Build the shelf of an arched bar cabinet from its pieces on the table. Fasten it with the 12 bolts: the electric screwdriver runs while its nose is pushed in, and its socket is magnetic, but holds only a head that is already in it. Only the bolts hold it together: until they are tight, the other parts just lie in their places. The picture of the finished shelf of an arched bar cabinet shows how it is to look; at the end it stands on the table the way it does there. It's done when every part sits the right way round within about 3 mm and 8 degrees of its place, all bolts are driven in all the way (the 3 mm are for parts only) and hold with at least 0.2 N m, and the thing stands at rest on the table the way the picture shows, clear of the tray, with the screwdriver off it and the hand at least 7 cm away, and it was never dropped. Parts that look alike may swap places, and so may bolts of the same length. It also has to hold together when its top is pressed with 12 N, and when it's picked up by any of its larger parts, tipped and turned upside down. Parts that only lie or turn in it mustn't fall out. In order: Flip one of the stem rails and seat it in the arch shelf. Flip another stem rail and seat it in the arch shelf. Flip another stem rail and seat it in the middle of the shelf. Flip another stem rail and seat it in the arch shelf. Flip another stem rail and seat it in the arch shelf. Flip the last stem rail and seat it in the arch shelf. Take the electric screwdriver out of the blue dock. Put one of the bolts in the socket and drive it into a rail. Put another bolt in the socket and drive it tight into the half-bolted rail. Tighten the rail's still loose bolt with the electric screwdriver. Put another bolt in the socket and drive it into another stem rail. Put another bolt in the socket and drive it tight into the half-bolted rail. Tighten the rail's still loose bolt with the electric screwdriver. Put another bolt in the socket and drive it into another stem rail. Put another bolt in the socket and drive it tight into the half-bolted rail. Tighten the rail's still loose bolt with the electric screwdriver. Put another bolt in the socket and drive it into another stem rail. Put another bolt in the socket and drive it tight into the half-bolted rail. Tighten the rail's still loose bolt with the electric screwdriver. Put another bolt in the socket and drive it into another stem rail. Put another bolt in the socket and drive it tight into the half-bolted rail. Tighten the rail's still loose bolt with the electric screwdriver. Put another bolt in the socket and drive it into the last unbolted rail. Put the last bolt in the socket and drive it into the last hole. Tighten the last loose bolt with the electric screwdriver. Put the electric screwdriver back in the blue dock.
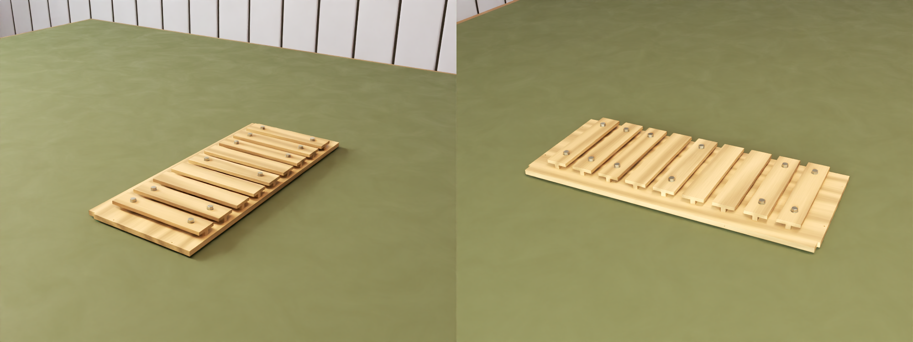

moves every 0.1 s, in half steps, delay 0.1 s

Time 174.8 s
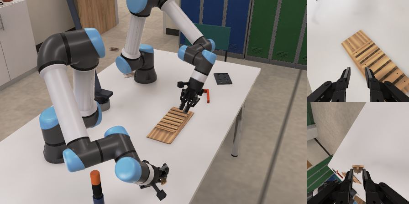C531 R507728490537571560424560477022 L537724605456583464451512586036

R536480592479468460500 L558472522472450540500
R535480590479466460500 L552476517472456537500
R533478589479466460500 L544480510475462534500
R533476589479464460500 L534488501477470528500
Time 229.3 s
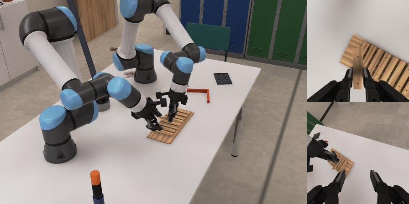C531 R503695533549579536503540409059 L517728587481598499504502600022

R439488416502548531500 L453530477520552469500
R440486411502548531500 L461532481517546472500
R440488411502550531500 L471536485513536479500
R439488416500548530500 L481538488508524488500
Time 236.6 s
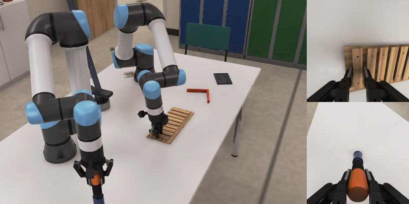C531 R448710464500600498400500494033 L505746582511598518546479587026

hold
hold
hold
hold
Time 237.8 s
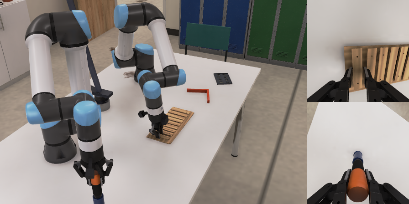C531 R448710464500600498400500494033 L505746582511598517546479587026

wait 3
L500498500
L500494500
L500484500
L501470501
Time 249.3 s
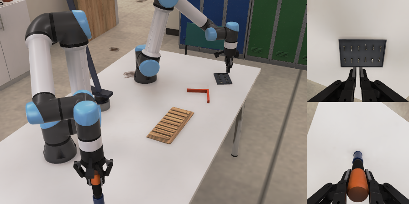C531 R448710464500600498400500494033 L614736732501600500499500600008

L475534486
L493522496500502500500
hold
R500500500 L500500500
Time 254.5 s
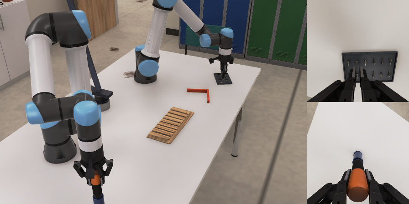C531 R448710464500600498400500494033 L607744728501600501501499600008

L499520499
L500516500
L500510500
L499508499
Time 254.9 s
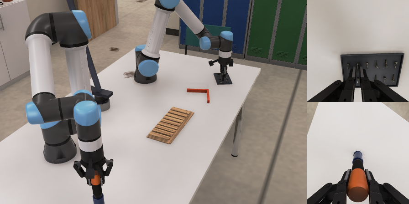C531 R448710464500600498400500494033 L607748728500600501501499600008

hold
L499502501
L497502503
L493504502
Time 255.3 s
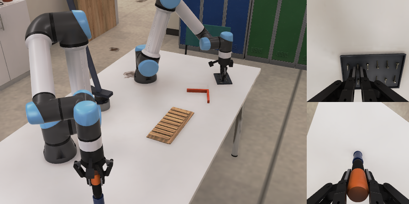C531 R448710464500600498400500494033 L607748728501600501501499600008

hold
L494504500
hold
hold
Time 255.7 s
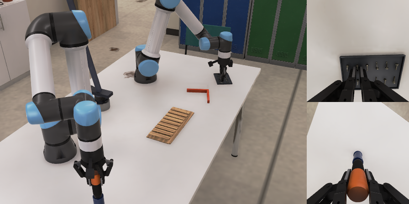C531 R448710464500600498400500494033 L607748728501600501501499600008

L497504500499500501492
hold
hold
hold
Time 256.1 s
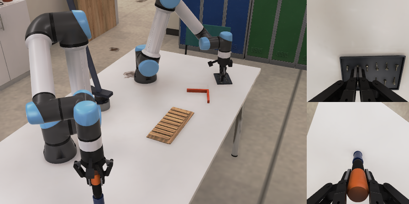C531 R448710464500600498400500494033 L606748728500600500501500600002

hold
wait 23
R500496500 L500498500
R500488500 L497490500
R503474500 L494478495500498500500
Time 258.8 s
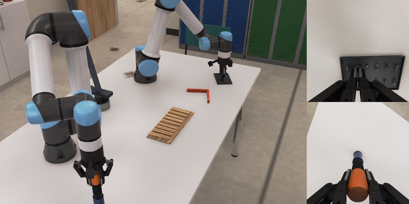C531 R448709465500600498400500494033 L606748728500600500501500600002

R503460500 L488472486496494502500
R500442497 L476476470490486505500
R498428496 L463482454484480509500
R498418496 L453490439480474514500
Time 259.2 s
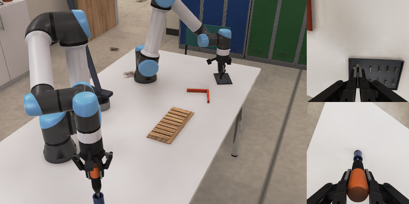C531 R448700464500600498400500494033 L602743724498600495494504600002

R500412500 L444494428475468516500
R506418511 L435498423476464518500
R511434523500498497500 L433498421474464520500
R519454541498496496500 L433500421473464524500
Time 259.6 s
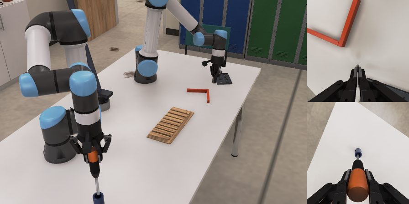C531 R449683466500600498400500494033 L589742708490597478469518593002

R527474557500494494500 L435500423474464525500
R538494574498492493500 L435500423477466528500
R543508587500490492500 L436500424479468529500
R546510595498488490500 L435500423479468532500
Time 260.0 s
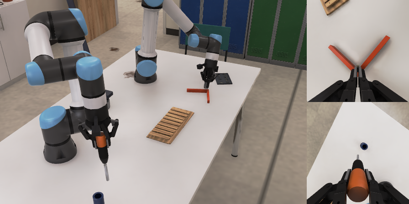C531 R456678479505600497401504489033 L575742692480589459442523578002

R545510594498486490500 L432500423481468534500
R545510591501484490500 L433500421482470535500
R545510591501484490500 L435500420484472536500
R543510593501482490500 L438496425485476535500
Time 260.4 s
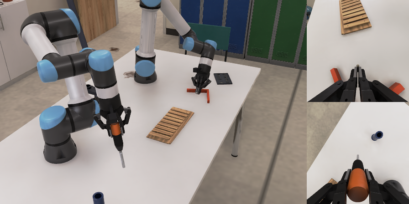C531 R466681499511599497403510478033 L560742675471577443421514560002

R545510594501480490500 L444492434488480532500
R546512592504480490500 L456488447491486525500
R548512594504478490500 L470486462494492516500
R548512594504478490500 L483486477496496507500
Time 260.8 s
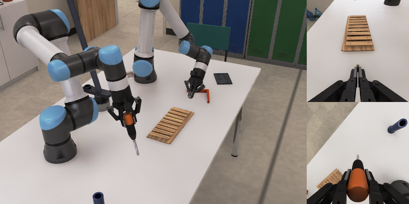C531 R477684520518598500408517464033 L549740662464566434413501548002

R545512591504478490500 L494490489
R546510590505478488500 L498494496
R549508589507478490500
R547510591507478493500
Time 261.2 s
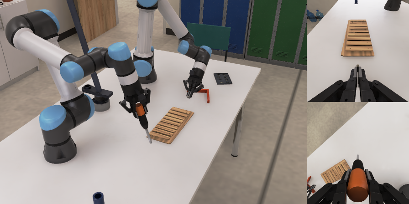C531 R487687540525597505417524450033 L548738660464565433412499547002

R546512592505478491500
R549512592507478490500
R549512592508478491500
R549514592509480492500
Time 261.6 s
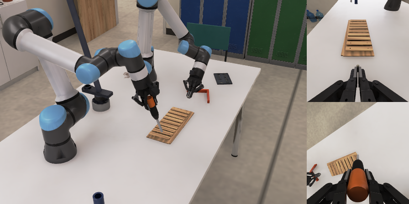C531 R498689560528595513427530438033 L548738660464565433412499547002

R548514594509480492500
R545514594508482494500
R545512594509482492500
R545510594509482492500
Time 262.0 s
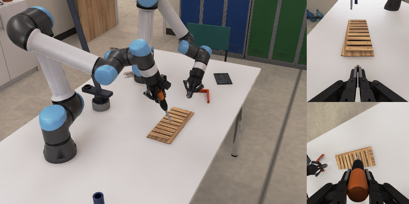C531 R508693580529593522438536431033 L548738660464565433412500547002

R545508591511484494500
R545508594510486495500
R545510594510486495500
R546510595511486494500
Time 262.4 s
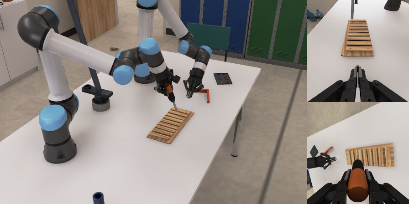C531 R517695600529590531447542426033 L548738660464565433412500547002

R546510595512488495500
R548510594511488497500
R548510594511488497500
R543512584510490495500
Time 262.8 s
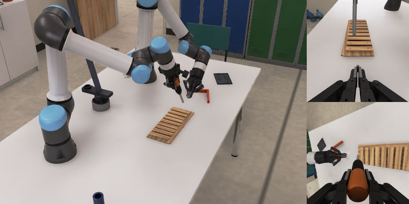C531 R527698621528587540456549425033 L548738660464565433412500547002

R534510570508492497500
R525506550507496498500
R519502530505498497500
R512500514
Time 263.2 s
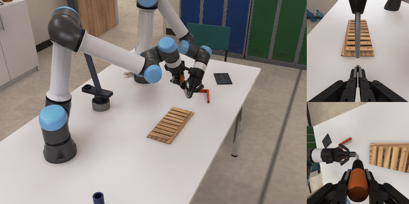C531 R534700635527585545460553425033 L548738660464565433412500547002

hold
L500498500
hold
hold
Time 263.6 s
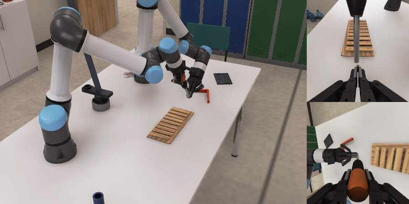C531 R535700636527584546461554425033 L548738660464565433412500547002

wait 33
L501498499504500498500
L501496496508500497500
L501494493511500494500
L500492492511500494500
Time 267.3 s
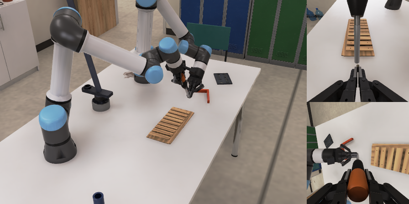C531 R535700636528584546461554425033 L548738660464567435412499547002

L500492492507500495500
L498492493504500498500
L498492496501500499500
L498492496
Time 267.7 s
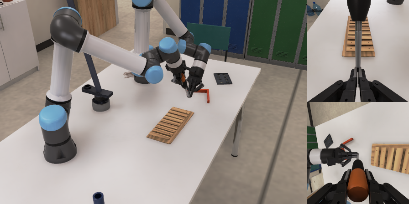C531 R535700636528584546461554425033 L548736658467572439412499547002

L497492495
L497490495
hold
hold
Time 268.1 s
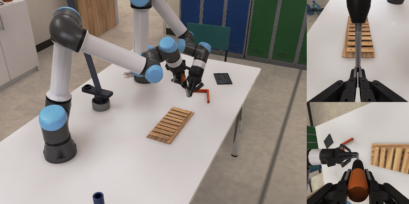C531 R535699635527584546461554425033 L547735657467573440412500547002

hold
R502504504503500500500
L500500500
L501502501
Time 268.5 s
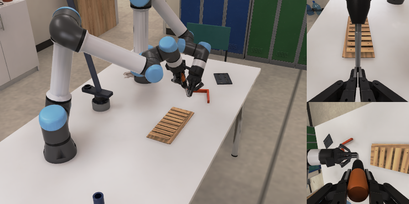C531 R535699635527585546460553425033 L547735657467573440412500547002

L501502499
L501502499
hold
hold
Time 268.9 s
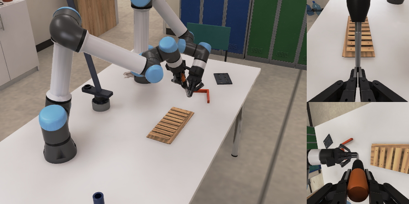C531 R535699635527585546460553425033 L548735658467572439412500548002

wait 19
L500502500
L503504503
L503508505
L503508505
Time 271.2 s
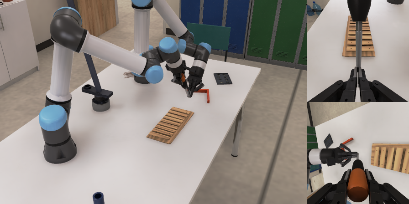C531 R535700636527584546461554425033 L548736658467572439412500548002

L502506504
hold
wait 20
L500498500
L499496499
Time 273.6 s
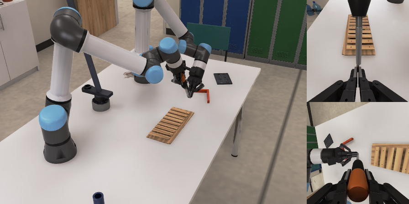C531 R535700636527584547461554425033 L548737659467572439412500547002

L497494497
L496492496
L497490495
L498492493
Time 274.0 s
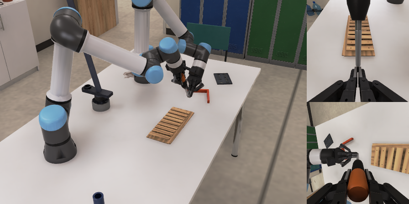C531 R535700636527584547461554425033 L548736659467572439412500547002

L498492493
L497492495
L498492496
L500494494
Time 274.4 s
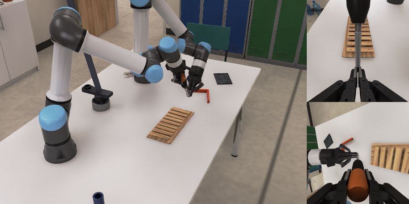C531 R535699635527585546461553425033 L547735658467573440412500547002

hold
L500498497
L500500500
L501502501
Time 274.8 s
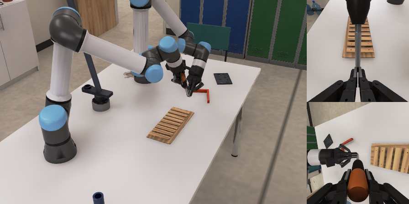C531 R535699635527585546460553425033 L547735658467573440412499547002

L501502501
L501502501
hold
hold
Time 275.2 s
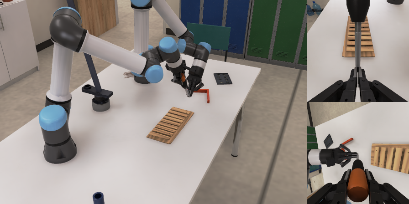C531 R535699635527584546461554425033 L548735658467572439412500548002

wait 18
L501500499
L501504501
L502508504
L503508505
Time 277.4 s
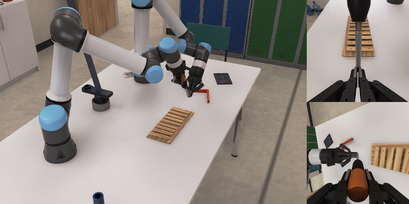C531 R535700636527584546461554425033 L548736658467572439412500548002

L503508505
hold
L499502501
hold
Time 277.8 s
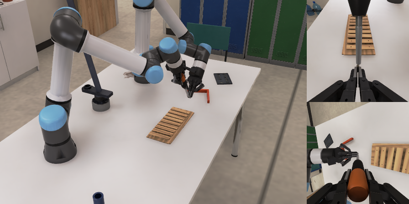C531 R535700636527584547461554425033 L548737659467572439412500547002

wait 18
L500498500
L500496497
L498494496
L497494495
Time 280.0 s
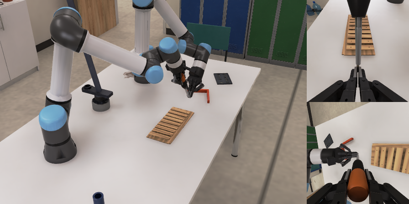C531 R535700636527584547461554425033 L548737659467572439412500547002

L498492496
L498492496
L498492496
L500492494
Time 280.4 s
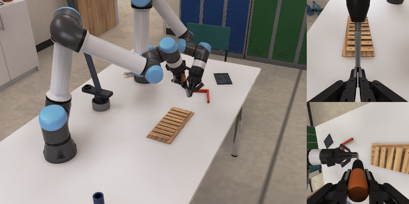C531 R535699635527584546461554425033 L548735658467572439412500548002

L500492494
L498492496
L498494496
hold
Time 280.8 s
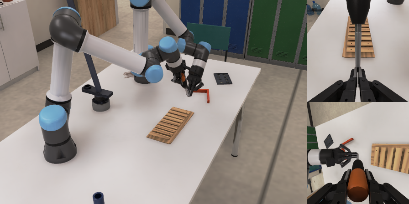C531 R535699635527584546461554425033 L547734658467573440412500547002

L499498499
L500500500
L503502500
L503502500
